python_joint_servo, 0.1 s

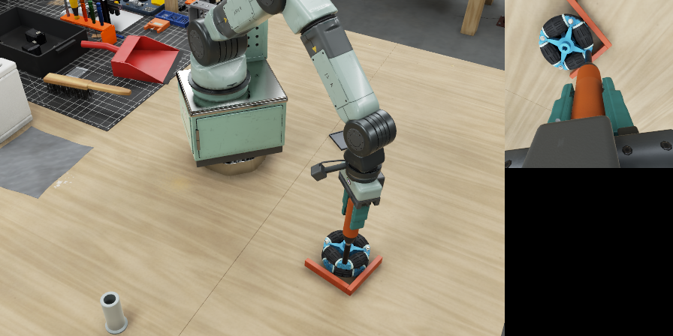R joints -16 42 3 91 -4 47 -68, 506 138 207, -1 -2 -100, 100 1 -1, 33. Camera 1254 -290 1082, -72 20 -66, 27 96 0
arm.servo_j([-0.287, 0.740, 0.059, 1.588, -0.076, 0.828, -1.191])
arm.gripper.move(0.033)

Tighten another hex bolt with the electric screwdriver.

arm.servo_j([-0.286, 0.743, 0.060, 1.595, -0.072, 0.809, -1.186])
arm.gripper.move(0.023)
